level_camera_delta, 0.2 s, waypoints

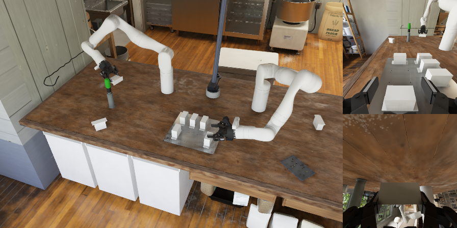R -456 1109 1833, 60 65 -47, 62 0 79, 65. L 191 1084 1201, -90 25 37, 38 0 92, 85. Camera 1190, -2 62 78, 100 3 0

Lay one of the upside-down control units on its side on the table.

R500449489500500499490 L510450495500500500500
